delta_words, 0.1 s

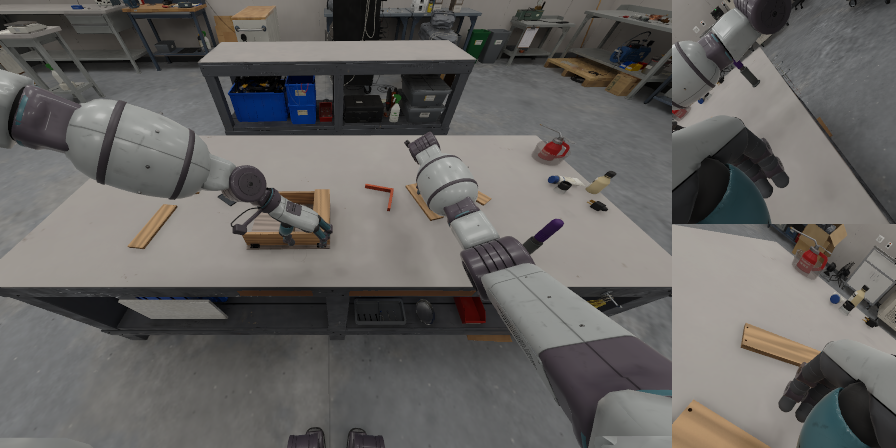R 402 637 730, 0 100 0, 96 0 28, 72, tips 21 12 153, 30 104 155, 5 104 154. L -89 551 394, 3 100 9, -100 3 0, 72, tips 21 -12 153, 30 -104 155, 6 -104 155. Base. Head 0 50. Camera 705, 0 77 64, 100 0 0

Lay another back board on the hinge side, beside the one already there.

R left 7 down 23 near 8 open 1t500499500i500500500m500500500 L right 0 open 1t500500500i500500500m500500500 B500500500
